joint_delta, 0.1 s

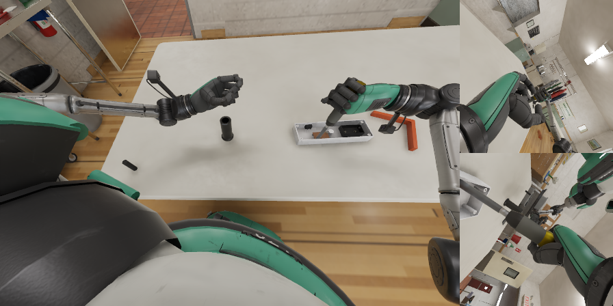R joints 44 23 -22 76 117 -84 -165, 557 -41 195, 50 87 -7, -87 50 -1, 0, tips 36 65 102, 20 36 70, 5 35 69, -9 32 63, -22 32 59. L joints 83 84 -113 118 46 47 118, 415 162 235, -8 -96 26, -100 8 0, 16, tips 17 -25 107, 17 -69 108, 6 -43 74, -10 -40 66, -22 -39 60. Torso joints 226. Base. Head 26 54. Camera 126 32 498, 41 25 -88, 43 -90 -6

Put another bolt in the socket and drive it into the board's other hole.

R500500498500498500502500t498507496i503507486m500508489r499509489l500508491 L500501500501501500499501t500500500i500500500m500500500r500500500l500500499 B500500500
